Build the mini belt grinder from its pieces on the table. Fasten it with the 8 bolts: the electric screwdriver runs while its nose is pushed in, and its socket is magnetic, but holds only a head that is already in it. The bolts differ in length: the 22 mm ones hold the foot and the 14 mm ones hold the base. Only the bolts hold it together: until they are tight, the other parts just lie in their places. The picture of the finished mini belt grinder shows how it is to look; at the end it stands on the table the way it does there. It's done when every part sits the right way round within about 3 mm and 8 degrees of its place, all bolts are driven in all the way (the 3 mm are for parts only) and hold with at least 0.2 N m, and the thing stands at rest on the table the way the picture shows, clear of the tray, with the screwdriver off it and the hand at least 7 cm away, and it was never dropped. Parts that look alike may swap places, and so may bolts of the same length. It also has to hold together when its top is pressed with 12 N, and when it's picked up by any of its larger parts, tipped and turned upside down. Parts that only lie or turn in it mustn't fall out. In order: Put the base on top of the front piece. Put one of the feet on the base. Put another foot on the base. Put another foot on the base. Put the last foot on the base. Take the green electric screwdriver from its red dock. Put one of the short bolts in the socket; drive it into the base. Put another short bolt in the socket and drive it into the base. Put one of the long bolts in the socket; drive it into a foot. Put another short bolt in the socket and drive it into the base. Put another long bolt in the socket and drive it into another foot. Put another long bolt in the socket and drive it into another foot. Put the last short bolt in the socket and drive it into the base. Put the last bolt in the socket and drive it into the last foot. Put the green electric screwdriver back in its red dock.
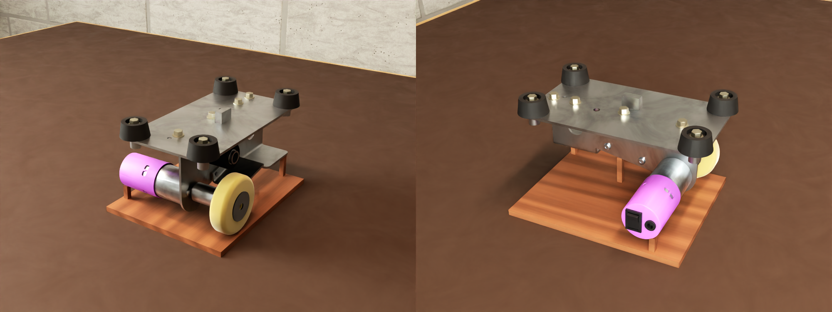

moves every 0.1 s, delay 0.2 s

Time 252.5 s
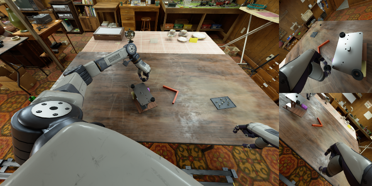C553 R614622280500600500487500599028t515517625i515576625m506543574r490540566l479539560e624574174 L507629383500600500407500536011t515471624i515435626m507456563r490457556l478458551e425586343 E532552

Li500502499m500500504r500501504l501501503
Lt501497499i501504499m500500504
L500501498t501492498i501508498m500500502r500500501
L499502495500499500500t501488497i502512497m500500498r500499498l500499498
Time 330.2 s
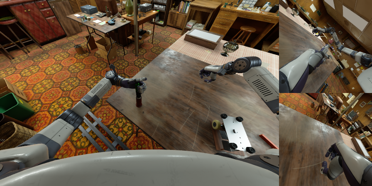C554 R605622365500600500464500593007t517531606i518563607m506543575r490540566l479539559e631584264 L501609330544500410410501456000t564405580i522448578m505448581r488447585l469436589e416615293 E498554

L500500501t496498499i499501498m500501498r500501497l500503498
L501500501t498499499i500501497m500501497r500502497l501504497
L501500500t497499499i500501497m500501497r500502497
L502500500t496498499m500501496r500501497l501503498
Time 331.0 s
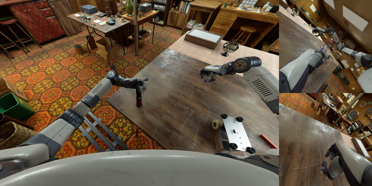C554 R605622365500600500464500593007t517531606i518563607m506543575r490540566l479539559e632584264 L502609330544500410410501456000t558401578i522450577m505450580r488449581l470443584e417615293 E498554

L502500499i500501497m500501496r500501497
Lr500501497l500501499
Li500501496m500501496r500501497l500501499
Lr500501497
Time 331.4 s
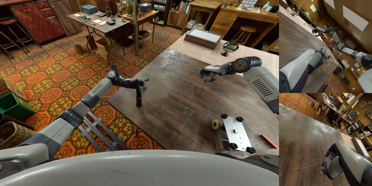C554 R605622365500600500464500593007t517531606i518563607m506543575r490540566l479539559e632584264 L503609329544500410410501456000t555400578i522451576m505452579r488451580l470445583e416615293 E498554

Lm500501496r500501497l500501499
Li500501496r500501497l500501499
Lm500501496r500501497
Ll500501499
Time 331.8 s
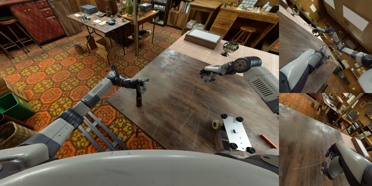C554 R605622365500600500464500593007t517531606i518563607m506543575r490540566l479539559e632584264 L503609329544500410410501456000t555400578i522453575m505453578r488453579l470446582e416615293 E498554

Lm500500495r500501497l500501499
Li500500496m500500495
Lr500501496l500501499
L500498500i500500496m500500495
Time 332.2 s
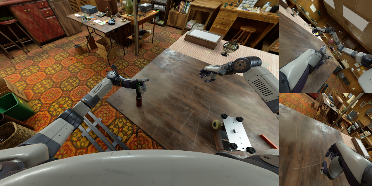C554 R605622365500600500464500593007t517531606i518563607m506543575r490540566l479539559e632584264 L503609329544500410410501456000t555400578i522454575m505454577r488454578l470447581e417615293 E498554

L500496500i500500496m500500495l500501499
L500493500t500501500i500500496r500501496
L500491500t501501500i500500496m500500495l500501499
L500490500t503502501
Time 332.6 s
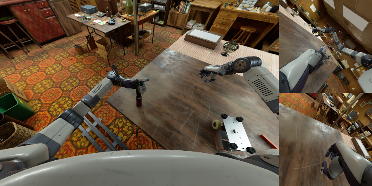C554 R605622365500600500464500593007t517531606i518563607m506543575r490540566l479539559e632584264 L503609329544500410410501456000t555400578i522455574m505455577r488455577l470447580e417615293 E498554

L501491500i500500496m500500495r500501496l501501499
L501494500501500501500t501500500
Lt498499499i500500496m500500495l500501499
Li500500496r500500496
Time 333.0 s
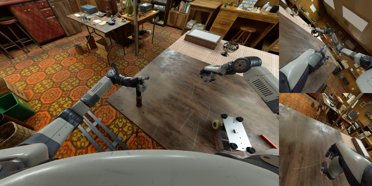C554 R605622365500600500464500593007t517531606i518563607m506543575r490540566l479539559e632584264 L503605329544499410410501456000t557401579i522456573m505457576r488456576l470448579e416614294 E498554

Lm500500495r500500496l500501499
Li500500495
Lm500499495r500500496l500501499
Lm500499494r500500496
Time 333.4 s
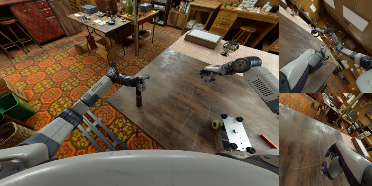C554 R605622365500600500464500593007t517531606i518563607m506543575r490540566l479539559e632584264 L504605329544500410410500456000t555400578i522457573m505458575r488458576l470449579e416614294 E498554

Ll500501499
Lr500500496
Li500499495m500499494
Lr500500496l500501499
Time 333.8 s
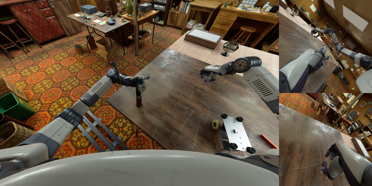C554 R605622365500600500464500593007t517531606i518563607m506543575r490540566l479539559e632584264 L503605329544500410410500456000t555400578i522458572m505459574r488458575l470450578e416614294 E498554

hold
Li500499495m500499494r500500496
Lr500500495l501501499
hold
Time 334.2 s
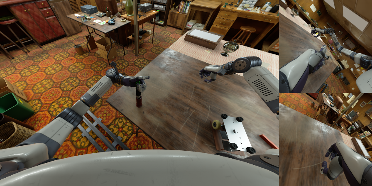C554 R605622365500600500464500593007t517531606i518563607m506543575r490540566l479539559e632584264 L503605329544500410410500456000t555400578i522458571m505459574r488459574l470451578e416614294 E498554

Li500499495m500499494
Lr500500495l500501499
hold
Lt503501501i500499495
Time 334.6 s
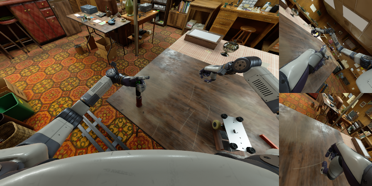C554 R605622365500600500464500593007t517531606i518563607m506543575r490540566l479539559e632584264 L504605329544500410410500456000t555400578i522459571m505460573r488460574l471452578e416614294 E498554

Lt505502501m500499494l500501498
Lt508503502
Lt507503501
Li500499495m500498494r500499495
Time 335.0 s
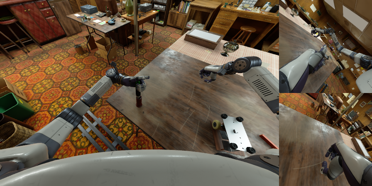C554 R605622365500600500464500593007t517531606i518563607m506543575r490540566l479539559e632584264 L504605329544500410410500456000t558401578i522460570m505461573r489461573l471452577e416614294 E498554

hold
hold
Li500499495m500498494r500499495
hold
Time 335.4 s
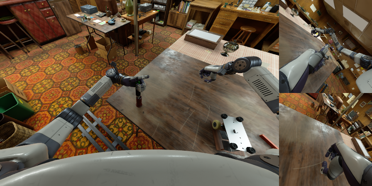C554 R605622365500600500464500593007t517531606i518563607m506543575r490540566l479539559e632584264 L504605329544500410410500456000t565404579i522460570m505462572r489462572l471453577e416614294 E498554

hold
Li500498495m500498494r500499495l500501498
hold
hold
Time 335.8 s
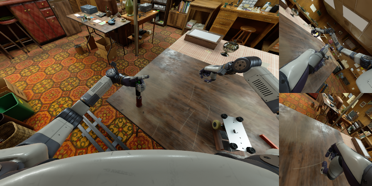C554 R605622365500600500464500593007t517531606i518563607m506543575r490540566l479539559e632584264 L504605329544500410410500456000t565405579i522461569m505462572r489462572l471453576e416614294 E498554

Lm500498494r500499495
hold
hold
Li500498495m500498493r500499495
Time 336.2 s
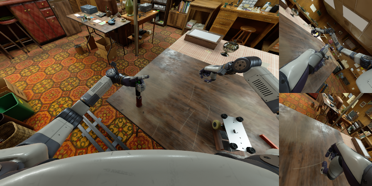C554 R605622365500600500464500593007t517531606i518563607m506543575r490540566l479539559e632584264 L503605329544500410410500456000t565405579i522461569m505462572r489463572l471454576e416614294 E498554

hold
hold
Li500498495r500499495l500501498
hold
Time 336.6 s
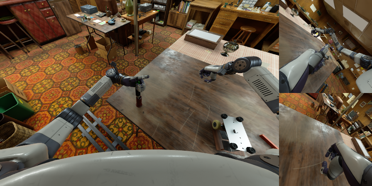C554 R605622365500600500464500593007t517531606i518563607m506543575r490540566l479539559e632584264 L503605329544500410410500456000t565405579i522461569m505463571r489463571l471454576e416614294 E498554

hold
Li500498495r500499495
hold
hold
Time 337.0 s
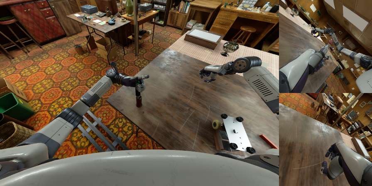C554 R605622365500600500464500593007t517531606i518563607m506543575r490540566l479539559e632584264 L503605329544500410410500456000t565405579i522462569m505463571r489463571l471455575e416614294 E498554

R499500500 L500498500i500498494r500499495
R492500500500499500500 L500491499
R483501499500498500500 L500482499
R473501499500497500500 L499472499r500499495
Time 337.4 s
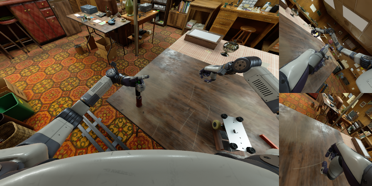C554 R605622365500600500464500593007t517531606i518563607m506543575r490540566l479539559e632584264 L504605329544500410410500456000t565405579i522462568m505463571r489464571l471455575e416614294 E498554

R465501499500496500500 L499465500l500501498
R457501499500495500500 L500460500501500500500m500497493
R453503499500495500500 L500459500
R452503499500494500500 L499457500r500499495e494485511
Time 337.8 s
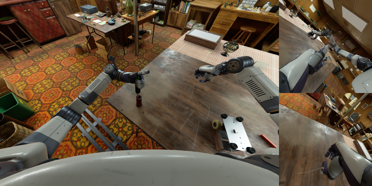C554 R595622365500600500460500592007t517531606i518563607m506543575r490540566l479539559e630586266 L503595329544500410410500456000t565405579i522462568m505464570r489464570l471455575e414612296 E498554

R453503499500494500500 L499458502501498501500m500497493
R454502499500495500500 L499466508501492501500
R453503499500495500500 L500477514501486501500r500499494
R453503499500494500500 L500486517500483501500m500497493
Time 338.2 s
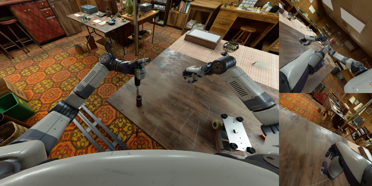C554 R576623365500600500453500588007t517531606i518563607m506543575r490540566l479539559e625592272 L503578329545501411411500455000t565405579i522462568m505464570r489464570l471456575e413606300 E498554

R453503498500494500500 L500490518501482501500
R455503498500495500500 L500491518501481501500l500501498
R456504498500495500500 L500491518501481501500e483495494
R460503499500495500500 L500491517501481501500i500498494
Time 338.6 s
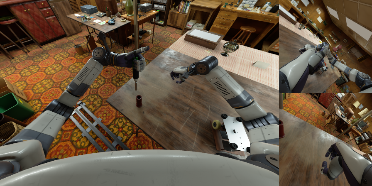C554 R556625364501600500446500584007t517531606i518563607m506543575r490540566l479539559e617598280 L504571336563502422422500437000t565405579i522462567m505464570r489465569l471456575e408604299 E498554

R464503499500496501500 L501490517501481502500m500497493
R470501499501497501500 L501490517500481502500
R476501499500497500500 L501491516501482501500
R482500499500497500500 L502492514501483501500
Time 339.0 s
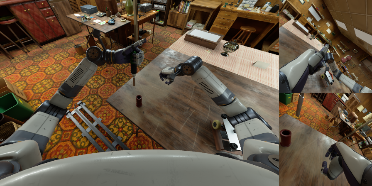C554 R540626364500600500441500580007t517531606i518563607m506543575r490540566l479539559e608602288 L505567345581503442442499419000t565405579i522463567m505465569r489465569l471456574e402602297 E498554

R486500500 L502492513501484501500
R492500500 L501493511500487501500
L501495509500489501500
L501496507501491501500e491486503
